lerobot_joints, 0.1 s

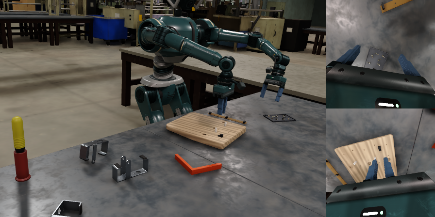R joints 98 33 -117 64 -74 73 17, 585 -271 911, 1 -1 -100, 18 -98 1, 19. L joints 88 39 -103 71 -70 67 -87, 560 206 885, 0 -32 -95, -92 37 -12, 110. Torso joints 394. Base. Camera 1322 -1359 1353, -67 66 -33, 69 72 5
{"right_j1.pos": 98.3, "right_j2.pos": 33.3, "right_j3.pos": -116.9, "right_j4.pos": 64.2, "right_j5.pos": -73.6, "right_j6.pos": 73.4, "right_j7.pos": 16.7, "right_grip.pos": 17, "left_j1.pos": 87.6, "left_j2.pos": 39.0, "left_j3.pos": -102.8, "left_j4.pos": 70.9, "left_j5.pos": -69.6, "left_j6.pos": 67.0, "left_j7.pos": -86.5, "left_grip.pos": 100, "t1.pos": 393.9, "forward.pos": 0.0, "left.pos": 0.0, "turn_left.pos": 0.0}

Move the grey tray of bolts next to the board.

{"right_j1.pos": 98.3, "right_j2.pos": 33.3, "right_j3.pos": -116.8, "right_j4.pos": 64.2, "right_j5.pos": -73.6, "right_j6.pos": 73.5, "right_j7.pos": 16.6, "right_grip.pos": 17, "left_j1.pos": 86.2, "left_j2.pos": 33.1, "left_j3.pos": -106.4, "left_j4.pos": 60.9, "left_j5.pos": -75.5, "left_j6.pos": 68.6, "left_j7.pos": -91.2, "left_grip.pos": 100, "t1.pos": 393.9, "forward.pos": 0.0, "left.pos": -0.1, "turn_left.pos": 0.0}
